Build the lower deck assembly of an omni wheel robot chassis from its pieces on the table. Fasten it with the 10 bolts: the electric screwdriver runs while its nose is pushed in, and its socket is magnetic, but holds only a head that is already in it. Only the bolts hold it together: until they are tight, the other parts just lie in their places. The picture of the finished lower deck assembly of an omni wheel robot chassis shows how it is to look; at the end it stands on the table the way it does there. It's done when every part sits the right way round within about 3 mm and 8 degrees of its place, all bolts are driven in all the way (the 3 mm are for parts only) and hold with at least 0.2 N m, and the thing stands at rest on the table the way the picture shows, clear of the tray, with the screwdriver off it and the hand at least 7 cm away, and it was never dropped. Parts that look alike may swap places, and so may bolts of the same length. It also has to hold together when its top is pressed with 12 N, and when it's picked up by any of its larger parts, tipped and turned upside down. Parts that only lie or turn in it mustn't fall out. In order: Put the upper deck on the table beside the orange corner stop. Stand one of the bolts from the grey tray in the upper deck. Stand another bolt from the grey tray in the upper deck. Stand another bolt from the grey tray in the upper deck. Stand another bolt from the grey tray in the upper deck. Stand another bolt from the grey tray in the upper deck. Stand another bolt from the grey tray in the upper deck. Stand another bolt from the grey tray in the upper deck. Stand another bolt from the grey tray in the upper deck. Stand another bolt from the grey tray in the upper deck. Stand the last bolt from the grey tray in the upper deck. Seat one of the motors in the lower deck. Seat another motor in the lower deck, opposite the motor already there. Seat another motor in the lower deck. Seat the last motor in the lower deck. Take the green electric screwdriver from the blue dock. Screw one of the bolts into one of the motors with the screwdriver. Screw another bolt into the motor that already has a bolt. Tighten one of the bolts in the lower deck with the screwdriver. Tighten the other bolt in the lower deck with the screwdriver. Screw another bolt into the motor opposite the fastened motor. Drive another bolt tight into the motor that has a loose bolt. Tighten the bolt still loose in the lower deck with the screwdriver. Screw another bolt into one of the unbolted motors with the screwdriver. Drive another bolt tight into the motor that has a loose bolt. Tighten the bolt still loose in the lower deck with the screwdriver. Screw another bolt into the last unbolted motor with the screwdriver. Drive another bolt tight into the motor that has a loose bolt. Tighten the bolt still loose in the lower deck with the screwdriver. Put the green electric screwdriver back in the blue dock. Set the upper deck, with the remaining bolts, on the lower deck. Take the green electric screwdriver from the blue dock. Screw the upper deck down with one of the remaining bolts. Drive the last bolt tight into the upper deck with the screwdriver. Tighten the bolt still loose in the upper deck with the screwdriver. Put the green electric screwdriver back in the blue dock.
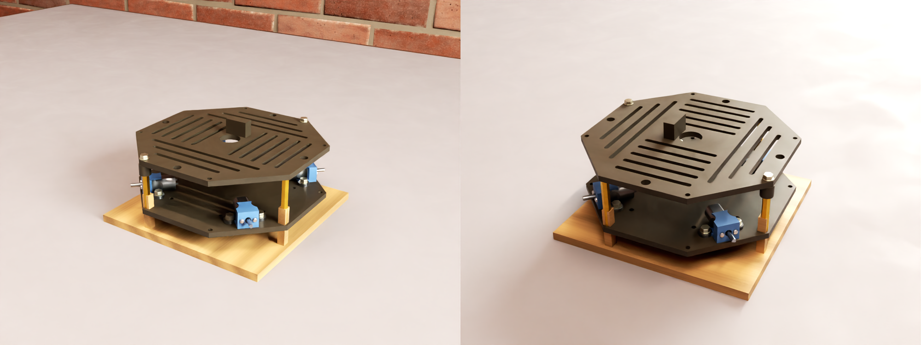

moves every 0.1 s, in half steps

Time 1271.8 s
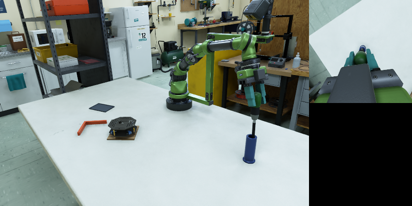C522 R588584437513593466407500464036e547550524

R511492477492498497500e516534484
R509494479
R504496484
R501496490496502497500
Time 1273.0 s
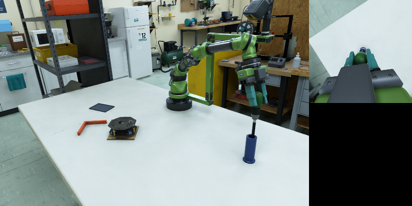C522 R589583436514592463407500464036e545552522

R495522509
R499542506
R499550504
R499548504
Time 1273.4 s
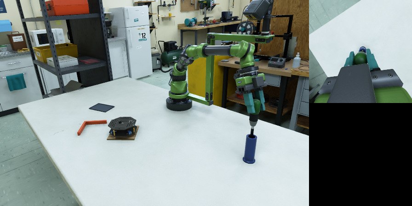C522 R588592437514592463407500464036e538550522

R500548502
R500544500
R500526500
hold
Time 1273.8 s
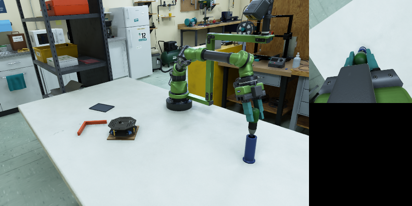C522 R588599437514592463407500464036e535551521

hold
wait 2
R500504500
R500518498
R500530498
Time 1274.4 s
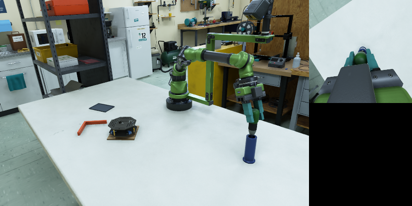C522 R588601437514592463407500464036e535551521

R500522500
R500508500
hold
hold
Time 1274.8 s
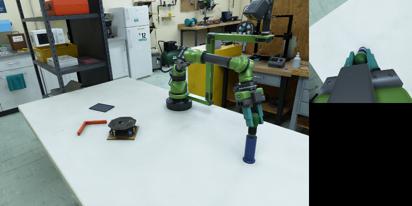C522 R588604437514592463407500464036e534552520

hold
hold
hold
hold
hold
R500500500500500500526
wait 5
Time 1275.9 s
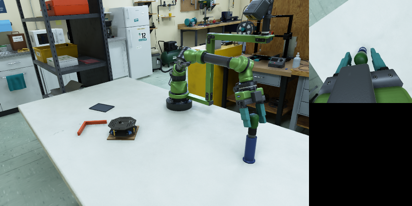C522 R589604437514592463407500464062e534552520

hold
hold
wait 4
R500494502
R497472504
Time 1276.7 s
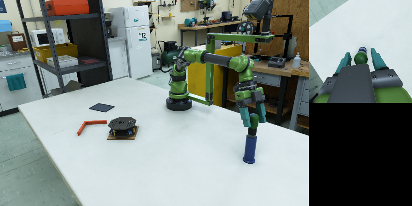C522 R588603437514592463407500464062e534552521

R495450507
R497438510
R497436510
R497442506
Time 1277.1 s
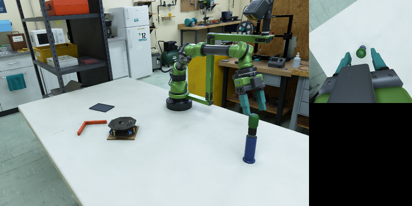C522 R587590439514592463407500464062e536548523

R499456504
R500478502
hold
hold
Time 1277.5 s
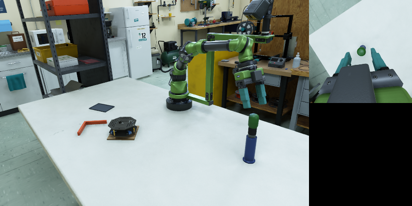C522 R587586439514592463407500464062e538547524

hold
hold
hold
hold
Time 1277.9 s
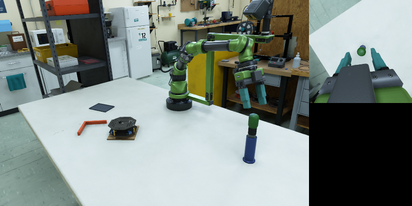C522 R587586439514592463407500464062e538547524

hold
hold
hold
hold
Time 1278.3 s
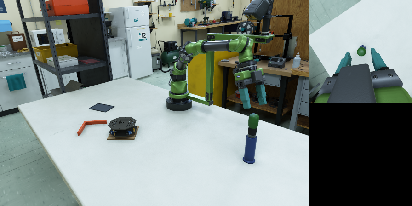C522 R587586439514592463407500464062e538547524

done
